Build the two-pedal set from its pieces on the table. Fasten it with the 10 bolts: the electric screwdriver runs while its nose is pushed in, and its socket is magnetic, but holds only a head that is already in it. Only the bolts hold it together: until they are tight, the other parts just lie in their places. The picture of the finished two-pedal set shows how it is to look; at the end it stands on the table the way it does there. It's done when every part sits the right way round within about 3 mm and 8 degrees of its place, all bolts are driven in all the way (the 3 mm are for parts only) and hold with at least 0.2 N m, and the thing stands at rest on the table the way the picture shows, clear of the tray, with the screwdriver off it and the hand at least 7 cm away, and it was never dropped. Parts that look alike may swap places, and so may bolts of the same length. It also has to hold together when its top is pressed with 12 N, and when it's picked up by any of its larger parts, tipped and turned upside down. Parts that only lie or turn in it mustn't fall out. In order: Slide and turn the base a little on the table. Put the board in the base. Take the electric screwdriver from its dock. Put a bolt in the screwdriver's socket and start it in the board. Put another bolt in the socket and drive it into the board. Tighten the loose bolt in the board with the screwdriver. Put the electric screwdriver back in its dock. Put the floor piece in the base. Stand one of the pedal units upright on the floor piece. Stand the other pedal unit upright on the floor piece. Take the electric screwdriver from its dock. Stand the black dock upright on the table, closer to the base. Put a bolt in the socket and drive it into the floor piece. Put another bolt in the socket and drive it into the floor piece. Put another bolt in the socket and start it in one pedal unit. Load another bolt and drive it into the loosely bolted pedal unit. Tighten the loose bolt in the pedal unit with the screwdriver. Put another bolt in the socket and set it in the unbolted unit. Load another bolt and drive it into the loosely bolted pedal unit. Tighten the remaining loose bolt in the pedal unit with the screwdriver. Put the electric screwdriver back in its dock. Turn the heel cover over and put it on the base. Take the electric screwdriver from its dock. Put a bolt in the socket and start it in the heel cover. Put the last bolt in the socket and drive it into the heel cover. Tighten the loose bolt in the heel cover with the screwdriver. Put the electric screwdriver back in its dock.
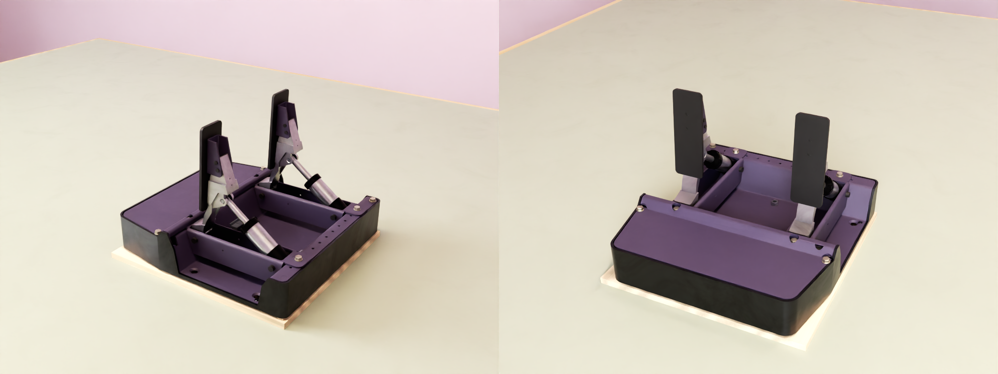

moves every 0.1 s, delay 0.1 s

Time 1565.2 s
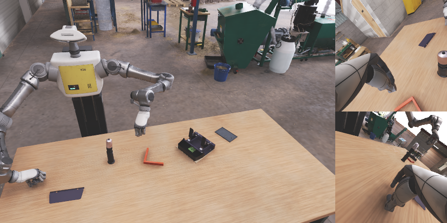C536 R318779452515598510582482554012t516531622i518571624m507547580r489544571e257707504 L465717493501600500517500598000t519454622i520444623m507452570r489455563e501683600

R500489501
R500482501e496490497
R499475501
R499471502
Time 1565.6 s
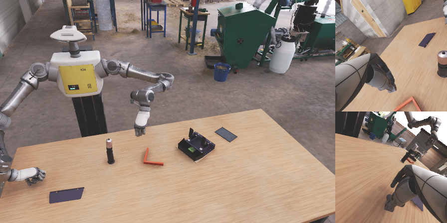C536 R319775452515598510582482554012t516531622i518571624m507547580r489544571e256705504 L465717493501600500518500598000t519454622i520444623m507452570r489455563e501683600

R499474502
R499481501
R500490501
R500495501
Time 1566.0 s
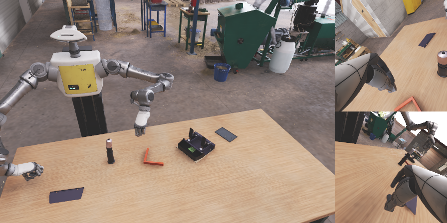C536 R318765452515598510582482554012t516531622i518571624m507547580r489544571e251701504 L465717493501600500517500598000t519454622i520444623m507452570r489455563e501683600

hold
hold
hold
hold
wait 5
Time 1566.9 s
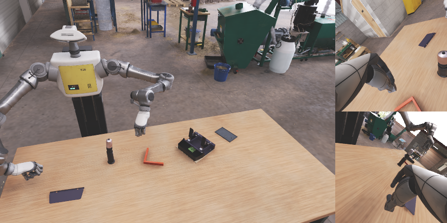C536 R318764452515598510582482554012t516531622i518571624m507547580r489544571e251700504 L465717493501600500517500598000t519454622i520444623m507452570r489455563e501683600

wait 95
R500500501500501500500
R502500500500503500500
R505500500500506500500t500503500i500497500
R510500501500510499500t501505500i501495500
R514501501500513499500t501505500i501494500
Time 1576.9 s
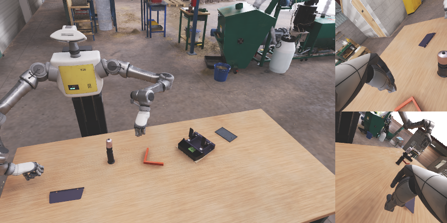C536 R320764452516598510586482549010t517532622i518570624m507547580r489544571e251701504 L465717493501600500517500598000t519454622i520444623m507452570r489455563e501683600

R517501501499516500500t501505500i501494500e492503505
R519500501499518500500t500504499i500496498r500500499
R520500500500519499500t501511496i502490495m500500497r500500497
R520501500500520499500t501514495i502487494r500500497
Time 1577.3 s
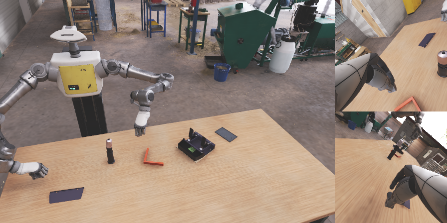C536 R328765451517598506595482527001t518538622i519563623m507547580r489544571e247702507 L465717493501600500517500598000t519454622i520444623m507452570r489455563e501683600

R520501500499520499500t500509497i501491497m500500496r500500497
R520500500499519499500t499494503i499506504m500500502r500500502
R519500501499519499500i499506503r500500503e496500503
R520501501499519499500
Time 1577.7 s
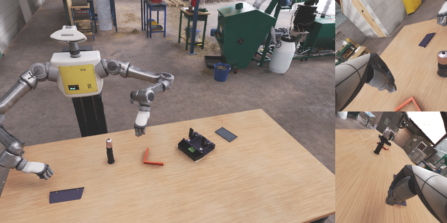C536 R336766450519598501598481500000t518542621i519560623m507547578r489543569e244704509 L465717493501600500517500598000t519454622i520444623m507452570r489455563e501683600

R520501500499519499500m500500502
R521502501499519500500
R521501501499519500500
R521501501499519499500
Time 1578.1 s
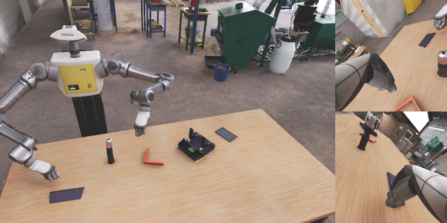C536 R345766450518598496595482474000t518539622i519563624m507547580r489544571e244705510 L465717493501600500518500598000t519454622i520444623m507452570r489455563e501683599

R521501501499519499500
R520500500499519500500
R520501499499520500500
R520502499499520500500
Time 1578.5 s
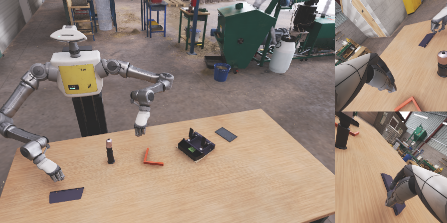C536 R355767449516598491582481446000t518539622i519563624m507547580r489544571e253720515 L465717493501600500517500598000t519454622i520444623m507452570r489455563e501683599

R520502500499519500500
R520501500499519501500
R520501500499520501500
R521501500499520501500
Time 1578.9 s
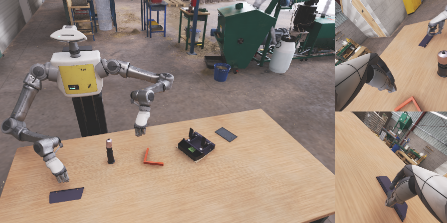C536 R362767448513598488567482428000t518539622i519563624m507547580r489544571e262730519 L465717493501600500517500598000t519454622i520444623m507452570r489455563e501683599

R520501501499520501500
R520501501499519501500
R521501500500519501500
R521501500500519501500e542507504
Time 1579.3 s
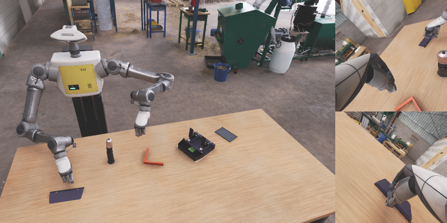C536 R371768448509598485545482412000t518539622i519563624m507547580r489544571e279739523 L465717493501600500517500598000t519454622i520444623m507452570r489455563e501683599

R518504500499518502500
R514508500499515502500
R510512499500510501500
R506514498500506500500
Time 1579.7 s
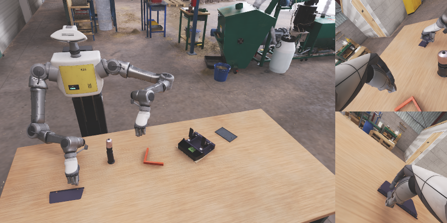C536 R379771447504599484524483404000t518539622i519563624m507547580r489544571e294741525 L465717493501600500517500598000t519454622i520444623m507452570r489455563e501683599

R502513499499503500500
R500510500
hold
hold
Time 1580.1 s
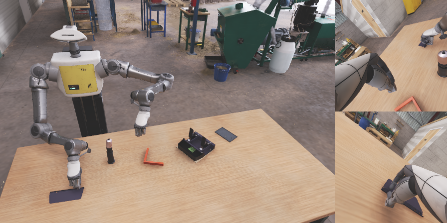C536 R380776446503599483520483404000t518539622i519563624m507547580r489544571e298742526 L465717493501600500518500598000t519454622i520444623m507452570r489455563e501683599

hold
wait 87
R499501500
R499502500
R499504500
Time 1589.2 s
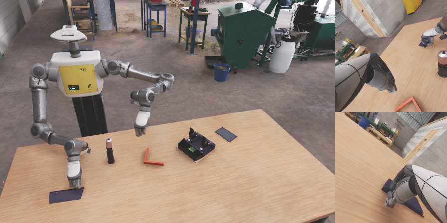C536 R380777446503598483520483404000t518539622i519563624m507547580r489544571e298742526 L465717493501600500517500598000t519454622i520444623m507452570r489455563e501683599

R498506500
R498506499
R498504499
hold
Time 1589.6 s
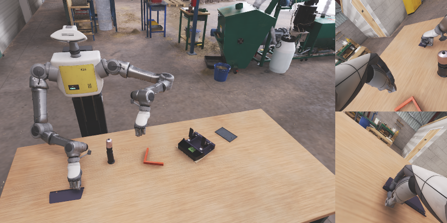C536 R380779446503599483520483404000t518539622i519563624m507547580r489544571e299743527 L465717493501600500517500598000t519454622i520444623m507452570r489455563e501683599

hold
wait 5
R499500501
R499503501
R499504501
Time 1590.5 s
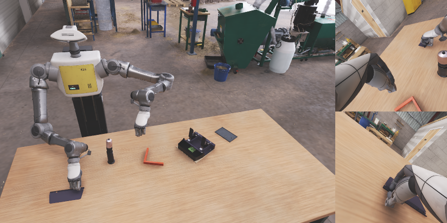C536 R380780446503598483520483404000t518539622i519563623m507547580r489544571e299743527 L465717493501600500517500598000t519454622i520444623m507452570r489455563e501683599

R499505501
R498505501
Rt500501500i499502502
Rt501504500i500498502
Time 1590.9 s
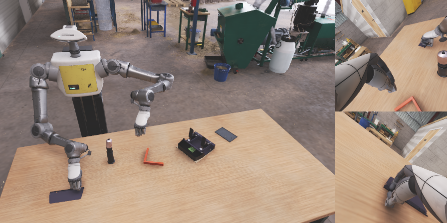C536 R380780446503598482520482404000t518539622i519562622m507547580r489544571e299743527 L465717493501600500518500598000t519454622i520444623m507452570r489455563e501683599

R498504500t501505500
Rt501505500i500497501
Rt501504500i500496501
Rt500501500i499501501
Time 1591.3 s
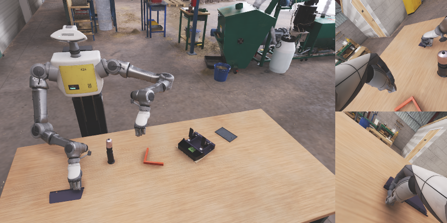C536 R380780446503598482520482404000t519544623i519558623m507547580r489544571e299743527 L465717493501600500517500598000t519454622i520444623m507452570r489455563e501683599

R498504501t500505498i500497499m500500499r500500499
R498505501m500500497r500500498
Rt500504498r500500497
Rm500500497
R498505501
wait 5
Re530518535
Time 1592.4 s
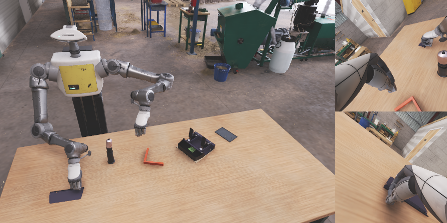C536 R380780446503598482520482404000t519545622i520558622m507547576r489544568e299743527 L465717493501600500517500598000t519454622i520444623m507452570r489455563e501683599

hold
Rt500505498
Rt500503499
Rt500503499
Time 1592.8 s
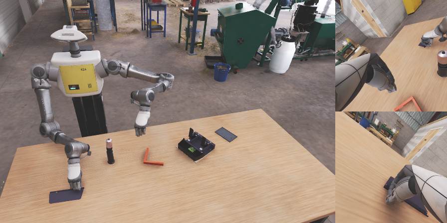C536 R380780446503598482520482404000t519546622i519558622m507547576r489544568e306748536 L466717493500600500517500598000t519454622i520444623m507452570r489455563e501683599

Rt500503499
Rt500503499
Rt500503499
Rt500503499
Rt500503499
Rt500503499
Rt500503499
R498503502t500503499e498499497
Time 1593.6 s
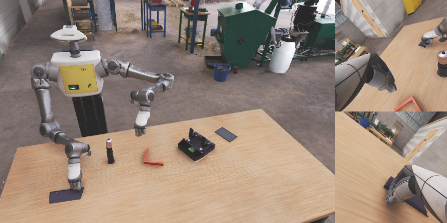C536 R380780446503598482520482404000t519546622i519558622m507547576r489544568e306748536 L465717493501600500517500598000t519454622i520444623m507452570r489455563e501683599

R498502502t500503499
R498500501t500503499i501497499e495497493
R498499501t500503499e494495491
Rt500502499
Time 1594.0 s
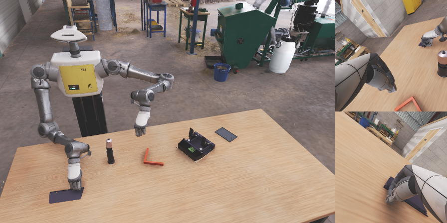C536 R380780446503598483520482404000t519546622i520558623m507547576r489544568e305747534 L465717493501600500517500598000t519454622i520444623m507452570r489455563e501683599

R499499501t500502499
Rt500503499i500496498
Rt500503499
Rt500503499
Rt500504499i501495498r500501499
Rt500505498i501494497m500501499
Rt500505498i501493497r500500499
Rt500506497i501492496m500500498r500500499
Rt501507497i502491496
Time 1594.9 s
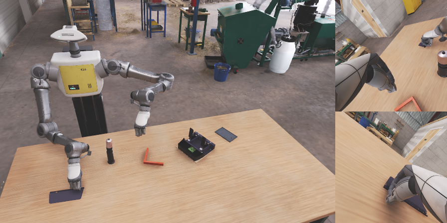C536 R380780446503598483520483404000t519546622i519558623m507547575r489544567e304747533 L465717493501600500517500598000t519454622i520444623m507452570r489455563e501683599

Rt501508496i502491495r500500499
Rt501509496i502490495m500500499r500500499
Rt501510496i502489494r500500498
Rt501510496m500501499
Rt501511495i502488493m500501498r500501499
Rt501512495i501487493r500501499
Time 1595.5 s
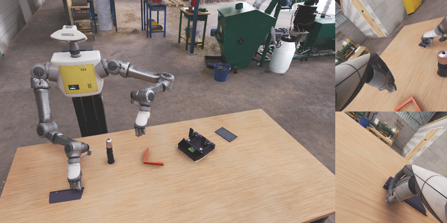C536 R379780446503598483520483404000t519547622i522558623m507548573r489544564e304747533 L465717493501600500518500598000t519454622i520444623m507452570r489455563e501683599

Rt501512494i499487492
Rt502513494i498487492m500500499r500500499
Rt502515493i498485491
Ri498485490m500500499r500500499
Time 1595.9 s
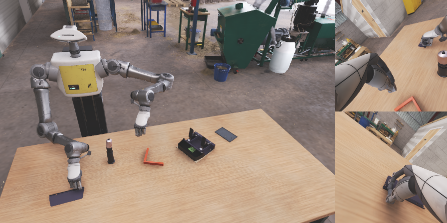C536 R379780446503598483520483404000t519547622i523557623m507548571r489545563e304747533 L465717493501600500517500598000t519454622i520444623m507452570r489455563e501683599

Rt503516492m500500499
Rt503517491i504483489m500500499r500501499
Rt503518491i504482488m500500499r500501499
Rt503519491m500500499
Rt503519490i504481487m500500499r500500499
Rt503520490m500500499r500500499
Rt503520489i504480486
Rt503520490m500501499
Rt503520490
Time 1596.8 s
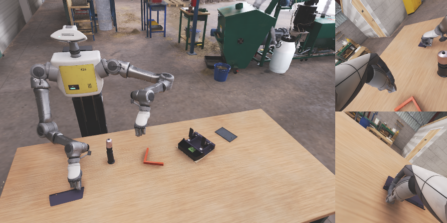C536 R380780446503598483520483404000t519547622i520558624m507549568r489547560e304746533 L465717493501600500517500598000t519454622i520444623m507452570r489455563e501683599

Rt503520490r500501499
Rt503520490
Rt503520490
Rt503520490
Rt503520490
Rt503520490
Rt503520490
R497500502500499500500t503519490e494499496
R495500504500496500500t503519490
R492500508500493500500t503519490i504479485e481500497
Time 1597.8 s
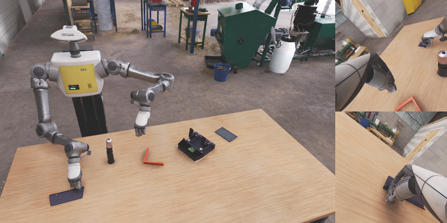C536 R379780446503598483523483404000t519547622i520558624m507549568r489547560e301747532 L465717493500600500517500598000t519454622i520444623m507452570r489455563e501683599

R490500511500490500500t503519490
R489500513500488499500t503519490
R489501513500488499500t503519490
R491501510500491500500t503519490
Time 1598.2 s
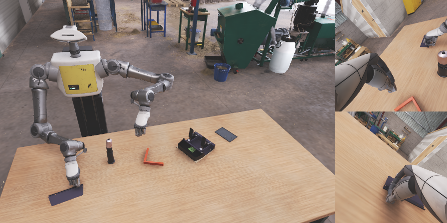C536 R376780451506598483535482408000t519547622i520558624m507549568r489547560e294747533 L465717493500600500518500598000t519454622i520444623m507452570r489455563e501683599

R493500507501494500500t503519490
R495500504501497500500t503519490
Rt503519490
Rt503519490
